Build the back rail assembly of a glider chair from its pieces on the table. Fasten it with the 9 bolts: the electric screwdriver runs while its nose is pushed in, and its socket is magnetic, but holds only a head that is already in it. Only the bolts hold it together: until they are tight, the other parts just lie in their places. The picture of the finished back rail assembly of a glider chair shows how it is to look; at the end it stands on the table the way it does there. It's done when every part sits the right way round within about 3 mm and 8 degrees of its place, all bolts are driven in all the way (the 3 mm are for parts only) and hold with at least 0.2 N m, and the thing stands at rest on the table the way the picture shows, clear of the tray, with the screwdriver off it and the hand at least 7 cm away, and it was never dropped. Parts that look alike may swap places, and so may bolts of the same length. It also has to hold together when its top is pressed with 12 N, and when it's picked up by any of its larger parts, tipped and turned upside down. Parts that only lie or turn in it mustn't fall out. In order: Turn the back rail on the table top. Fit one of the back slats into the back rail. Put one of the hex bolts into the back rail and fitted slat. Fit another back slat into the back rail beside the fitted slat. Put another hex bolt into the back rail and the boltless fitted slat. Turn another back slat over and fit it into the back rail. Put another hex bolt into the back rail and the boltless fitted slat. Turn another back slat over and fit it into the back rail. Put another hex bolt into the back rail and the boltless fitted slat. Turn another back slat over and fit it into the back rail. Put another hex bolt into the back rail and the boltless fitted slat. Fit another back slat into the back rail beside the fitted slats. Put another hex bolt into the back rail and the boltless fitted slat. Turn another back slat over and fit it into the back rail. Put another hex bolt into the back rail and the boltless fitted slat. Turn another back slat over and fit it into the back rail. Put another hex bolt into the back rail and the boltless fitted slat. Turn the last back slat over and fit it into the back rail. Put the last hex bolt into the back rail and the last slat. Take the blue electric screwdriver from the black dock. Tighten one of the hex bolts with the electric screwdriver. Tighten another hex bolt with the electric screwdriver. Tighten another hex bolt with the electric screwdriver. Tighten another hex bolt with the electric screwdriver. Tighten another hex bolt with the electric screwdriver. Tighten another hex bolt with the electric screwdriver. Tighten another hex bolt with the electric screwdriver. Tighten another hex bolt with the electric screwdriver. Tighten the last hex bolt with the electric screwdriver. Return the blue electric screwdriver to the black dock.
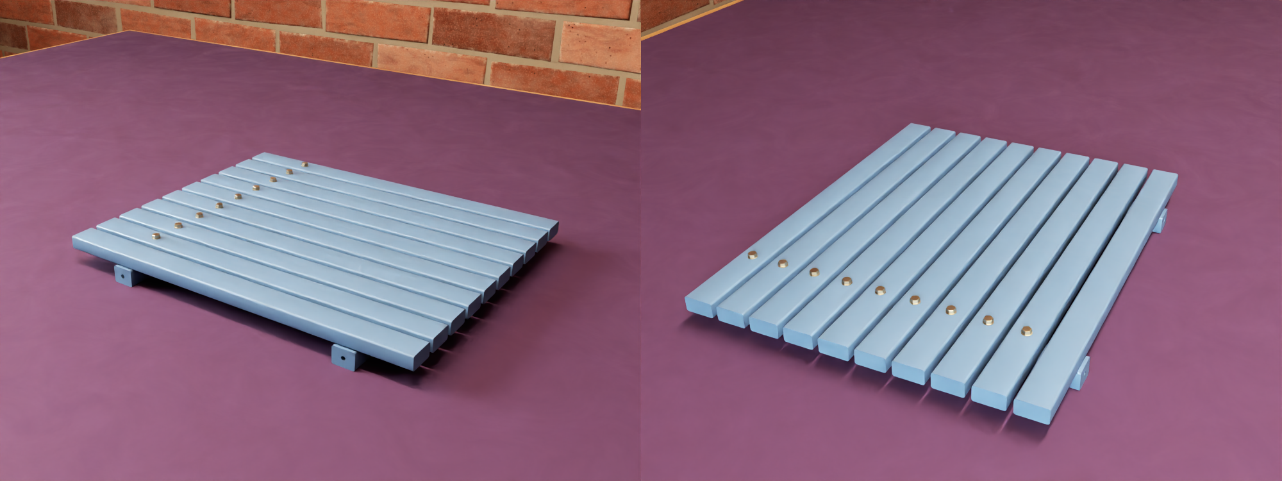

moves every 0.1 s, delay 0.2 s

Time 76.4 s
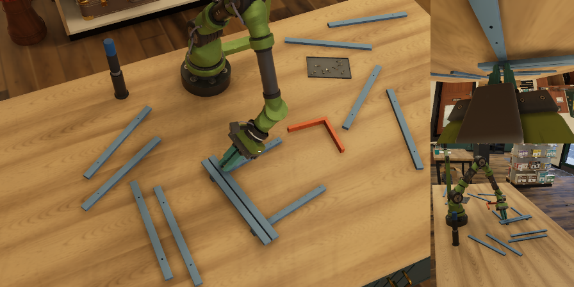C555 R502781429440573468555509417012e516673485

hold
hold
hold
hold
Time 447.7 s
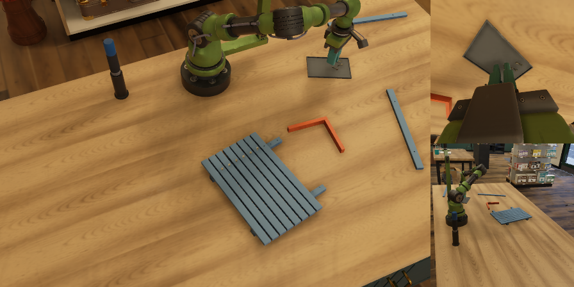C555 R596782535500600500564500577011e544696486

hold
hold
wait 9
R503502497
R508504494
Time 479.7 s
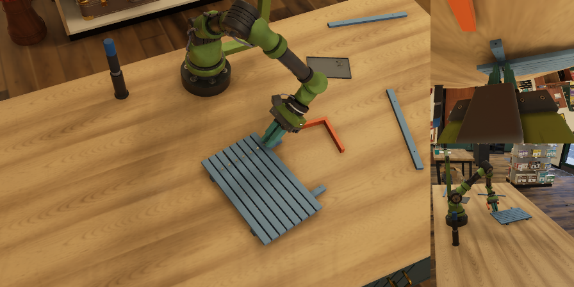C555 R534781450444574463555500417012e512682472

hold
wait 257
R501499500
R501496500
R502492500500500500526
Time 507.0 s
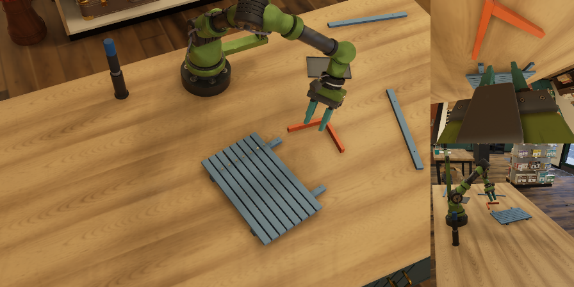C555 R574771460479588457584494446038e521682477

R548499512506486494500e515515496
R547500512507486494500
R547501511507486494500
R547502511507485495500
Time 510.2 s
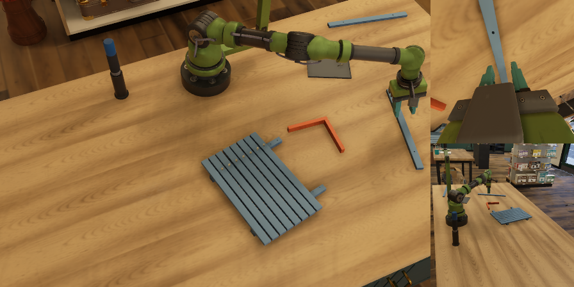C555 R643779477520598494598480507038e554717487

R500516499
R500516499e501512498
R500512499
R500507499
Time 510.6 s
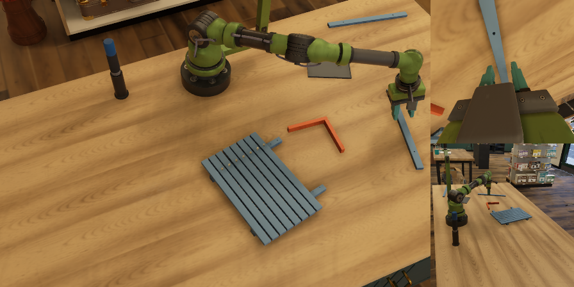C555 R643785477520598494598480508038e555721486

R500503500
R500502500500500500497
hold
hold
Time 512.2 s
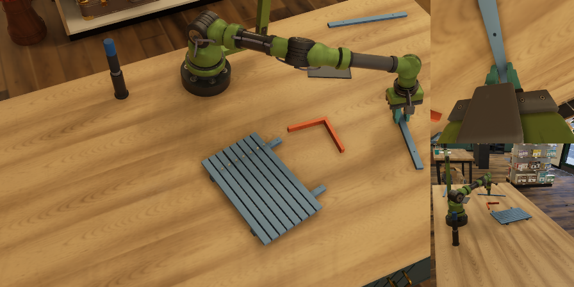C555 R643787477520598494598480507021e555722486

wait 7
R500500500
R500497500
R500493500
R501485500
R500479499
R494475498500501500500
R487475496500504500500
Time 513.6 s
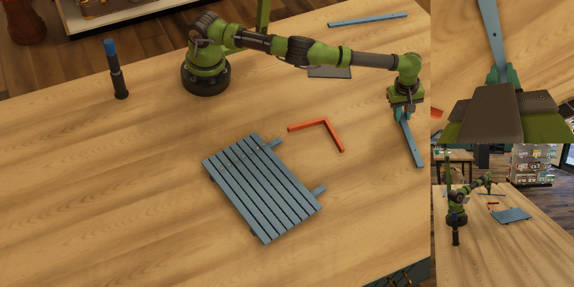C555 R643783477520598494598481507021e555719487

R479478494500507500500
R470485492500508500500
R462495490500510500500e466478471
R460505489500511500500
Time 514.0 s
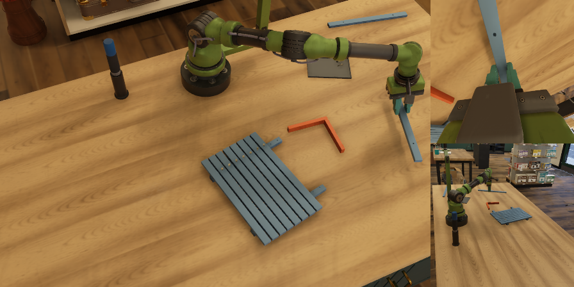C555 R636773475520598492598480500021e546708479

R467514490500509500500
R476521493501507501500
R486524496501504501500
R494524498500502500500
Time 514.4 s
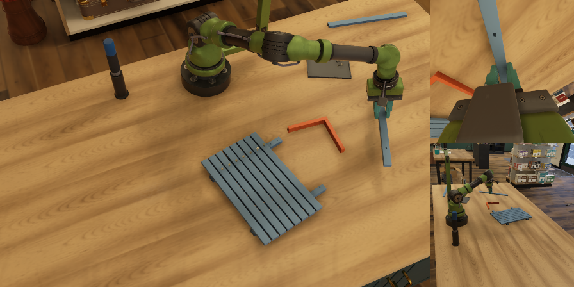C555 R621776470519598489597480486021e534703469

R498520499
R500514500
R500508501
R500503500
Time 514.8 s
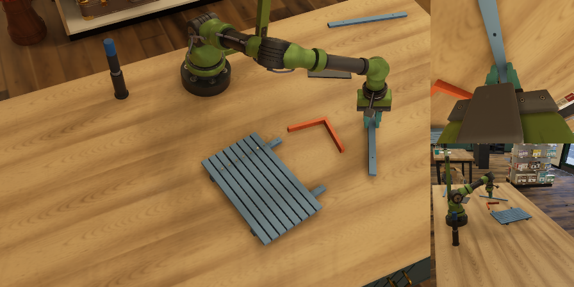C555 R618786469518598489597480483021e534707468

R500501500
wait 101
R500501500500500500516
hold
hold
hold
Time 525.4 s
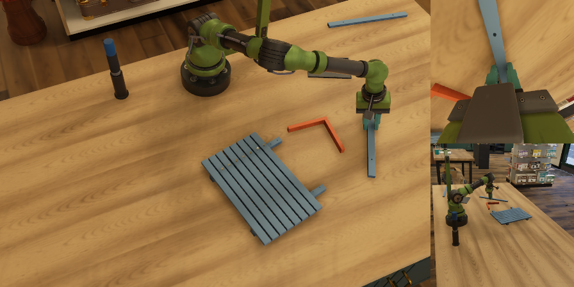C555 R618787469518598489597480483021e534707468

hold
hold
hold
R498499500
R498493500
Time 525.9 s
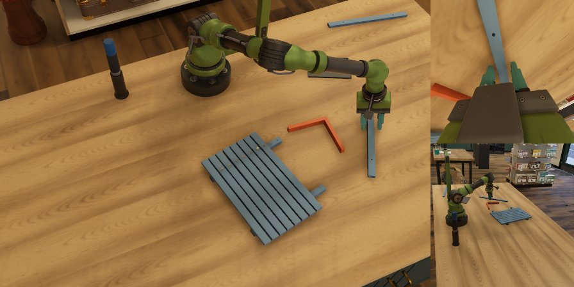C555 R618787469518598489596480483037e534707468

R500485500
R501479501e497493502
R501476505501500501500
R502476512501500502500
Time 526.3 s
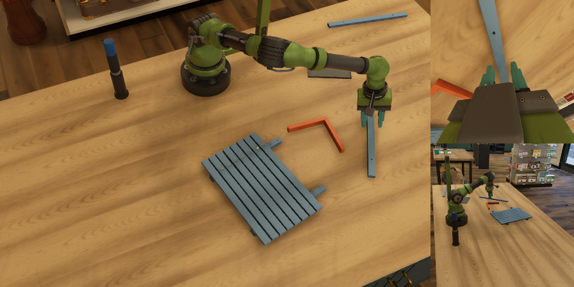C555 R618781470518598489597480483037e533704468

R504480522502500504500
R505485530503500506500
R506493538504500507500
R506499541505501507500
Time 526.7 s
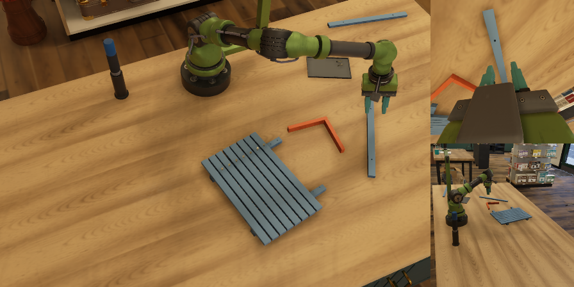C555 R619772479512599492598487482037e537700474

R506506537504501507500
R506512530503500506500e519514514
R504515521503499504500
R503515512
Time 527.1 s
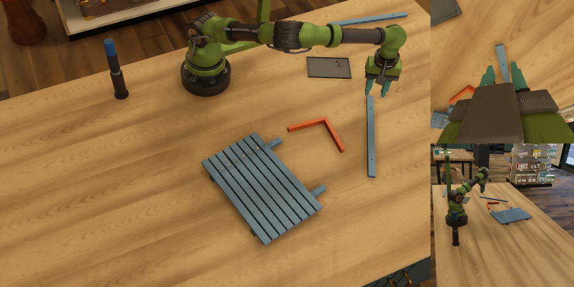C555 R622774495502600498598498481037e546704482

R502512505
R501508500
hold
hold
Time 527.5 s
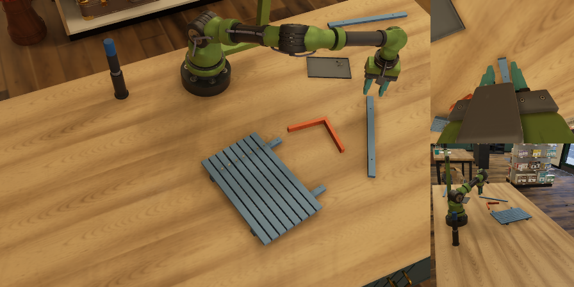C555 R623780498500600500598500482037e548707483

R500500500
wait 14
R500503500
R500507500
R500513499
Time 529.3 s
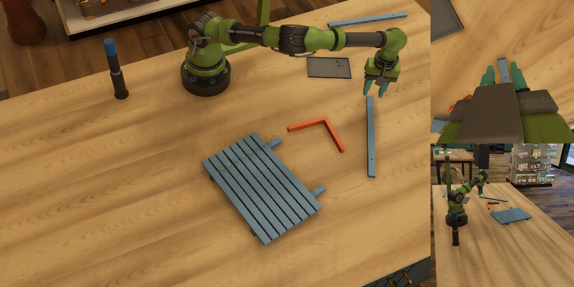C555 R623780498501600500598499482037e548707482

R501518499
R501516500
R500511500
R499506500
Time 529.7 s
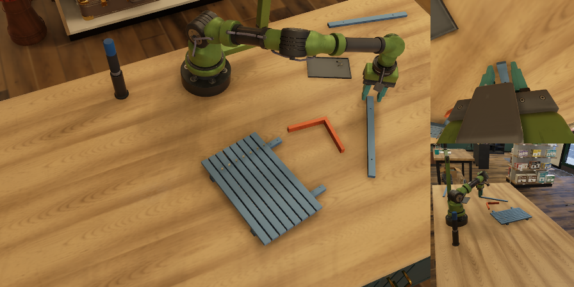C555 R623787498500600500598500482037e549711482

R500502500
hold
R500500500500500501497
hold
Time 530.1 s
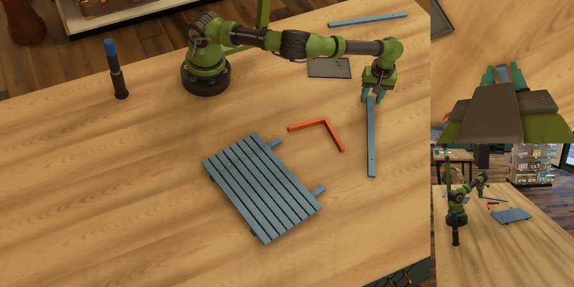C555 R623788498500600500598499482037e549711482

hold
hold
R500500500500500500497
hold
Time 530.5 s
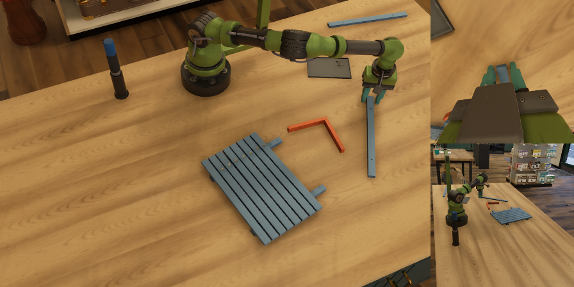C555 R623788498500600500598500482034e550712482

R500500500500500500497
hold
R500500500500500500497
hold
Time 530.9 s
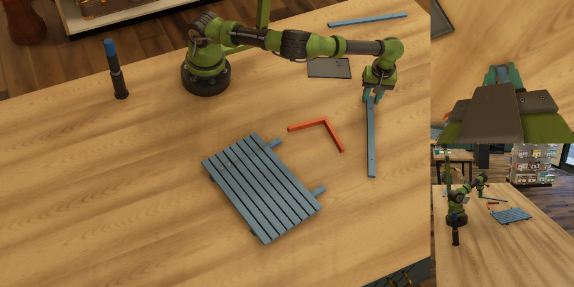C555 R623788498500600500598500482028e550712482

R500500500500500500497
hold
R500500500500500499497
hold
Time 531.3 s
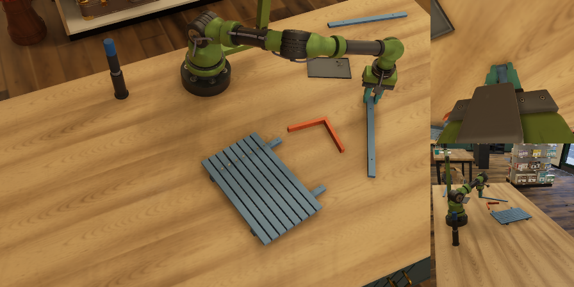C555 R623788498500600500598500482022e550712482

R500500500500500500497
hold
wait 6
R500496500
R500491500501500500500
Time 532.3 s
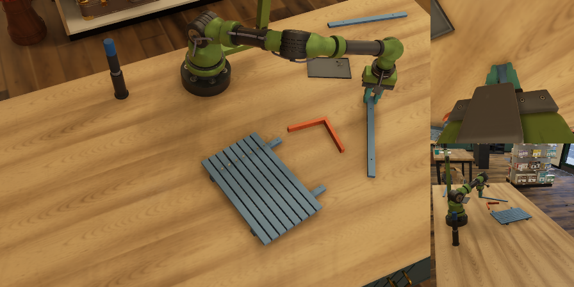C555 R623788498500600500598500482021e549711482

R500479500504501499500
R499467500507501499500e491490493
R499457500510502498500
R499452500513503497500
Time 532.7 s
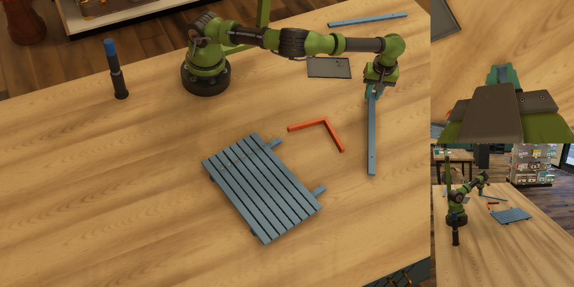C555 R623779498501600506598500481021e547708480

R498450500516505497500
R499449501517507496500
R499450502518509495500e483494486
R499451503519511494500
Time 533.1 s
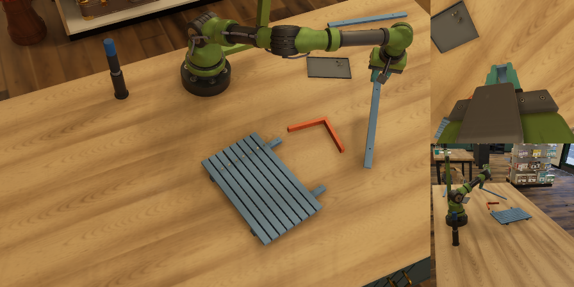C555 R622757498508595529596500473021e540702476

R500452502519513493500
R501452500518514492500
R502455499518515490500
R502459501518516489500e470504478
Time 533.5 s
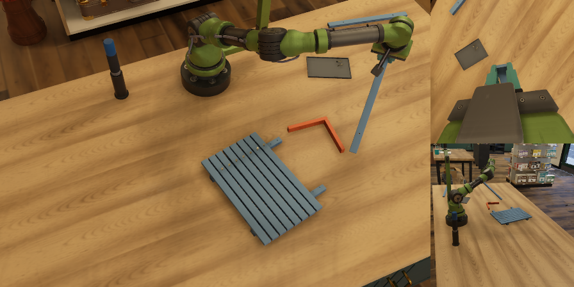C555 R622735499526581552589500455021e530700469

R501463501517517489500
R501466501516517488500
R501470501514517486500
R500473501514517485500
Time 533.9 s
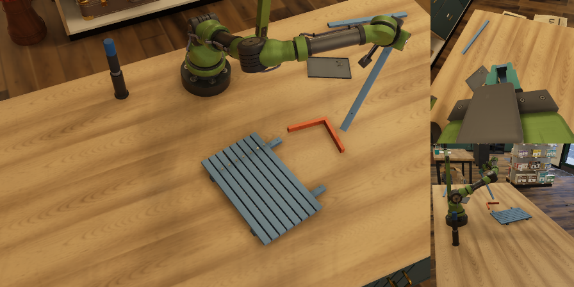C555 R623718499554559560575500434021e516702460

R500478501513517484500
R500482501512517484500
R500486501512516482500
R500490501511515481500
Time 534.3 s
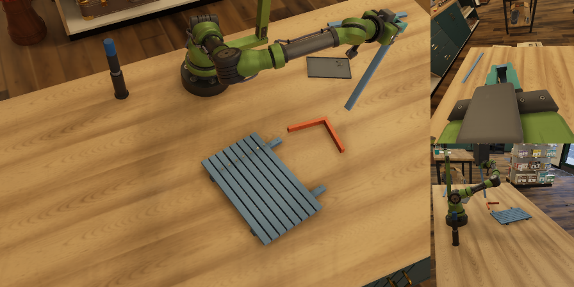C555 R623708500580531552554500416021e502704454

R500496501510514480500
R500502500509513478500
R498510499508510477500
R496517499507508478500e513537488
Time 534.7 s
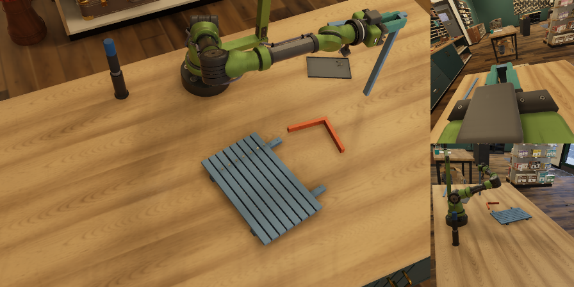C555 R623707500594496535535500406021e496703454

R489521498505506482500
R481522496503503487500
R472519492
R464515490500500501500
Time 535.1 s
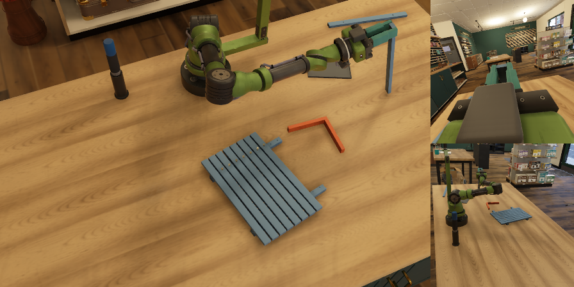C555 R618716499591468525526500404021e498721448

R461517489498500509500
R462519489496500516500
R463520489494500521500
R464522490493499524500
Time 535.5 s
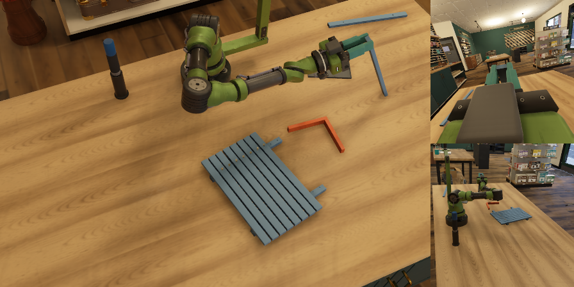C555 R601723494594479525526501403021e478718449

R466526491493499527500
R468529491492500527500
R470530491492500527500
R471531491493500527500
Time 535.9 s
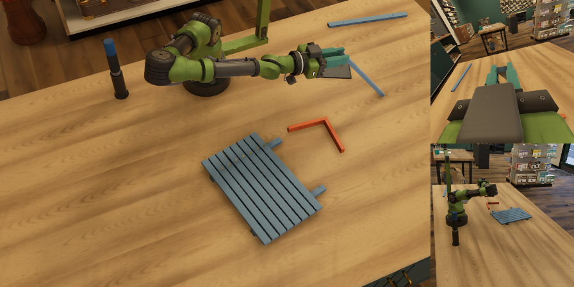C555 R586734490595518526527500404021e458704459

R472533491493500527500
R474534492492500527500
R477535493492500527500
R479535493493500526500
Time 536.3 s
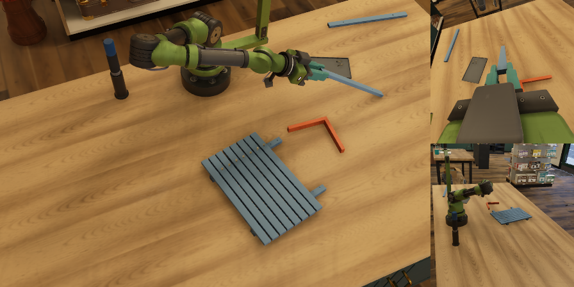C555 R573749487579556522527500404021e453697466

R482536494493500526500
R484538496493500527500
R487539498492500527500
R488539498492500526500
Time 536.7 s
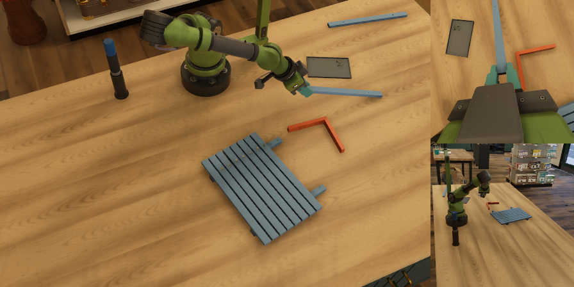C555 R565765484551585515527501404021e466682471

R491535497493501524500e556489502
R494530497494501521500
R496525498495500518500
R497521499495500514500
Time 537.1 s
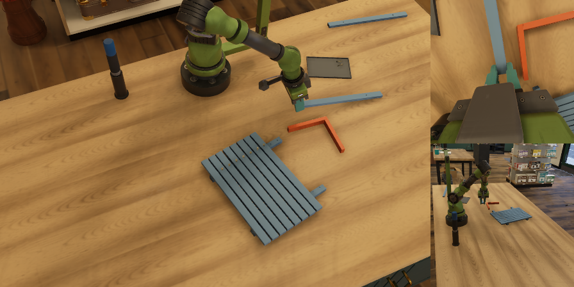C555 R561781483517598505526501404021e490677472

R498515500497500510500
R499509501498500507500
hold
R500501500
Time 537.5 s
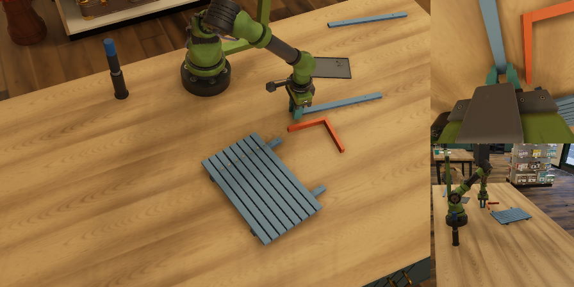C555 R560788483501600500526500404021e502679472

hold
R500500500500500501500
hold
hold
hold
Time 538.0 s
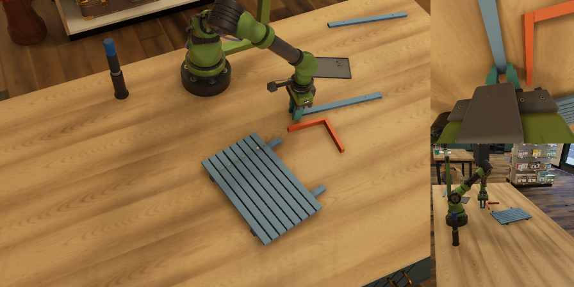C555 R560788483500600500526500404021e503679472

R500500500500500500517
hold
hold
hold
hold
